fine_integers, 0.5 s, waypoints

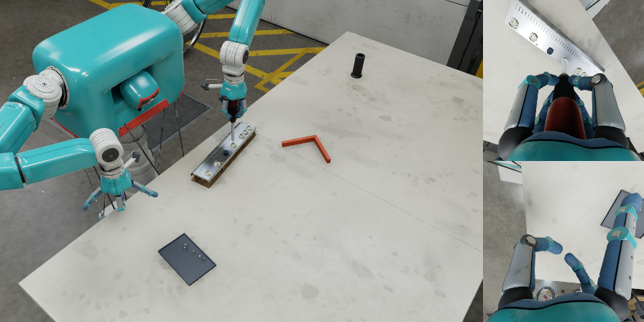R 340 -290 139, 0 0 -100, 81 -59 -1, 10, tips 0 -11 111, 93 0 112, 0 12 111, -96 0 108. L 362 166 187, -2 -2 -100, -100 0 2, 22, tips 0 19 121, 18 0 122, 0 -17 122, -18 0 121. Base. Camera 1098 -713 1091, -45 56 -70, 78 63 0
33955,-28961,13942,-27952,-14209,14,951,0,-1119,11072,9258,0,11174,0,1172,11056,-9586,0,10846,36165,16616,18720,21968,-22064,88,2237,0,1889,12108,1782,0,12189,0,-1689,12150,-1790,0,12125,0,0,0

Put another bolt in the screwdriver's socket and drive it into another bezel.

33946,-28966,13945,-27953,-14210,11,973,0,-1117,11065,9535,0,10881,0,1162,11033,-9592,0,10838,36294,16608,18091,21968,-22065,88,765,0,-120,10904,-1317,-300,9992,300,1311,10054,1511,-300,9424,-16,0,0
